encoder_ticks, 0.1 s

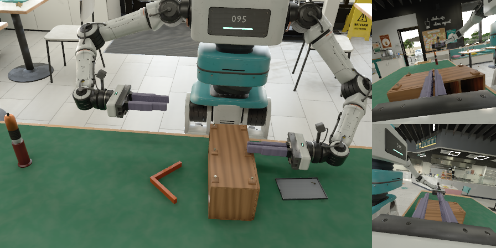R joints 27 73 -47 92 -12 76 -109, 386 -220 267, 0 100 0, 100 0 0, 34. L joints 31 41 -51 79 -31 64 -107, 448 60 164, 0 -100 0, -100 0 -2, 6. Torso joints 388. Base. Camera 1275 -68 813, -82 -8 -57, -10 99 1
2352,2883,1510,3100,1915,2909,812,34,2399,2520,1465,2942,1692,2775,826,6,388,0,0,2048

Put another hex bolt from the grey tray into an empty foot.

2353,2884,1509,3100,1915,2909,813,34,2390,2502,1474,2914,1705,2797,805,0,388,0,0,2048
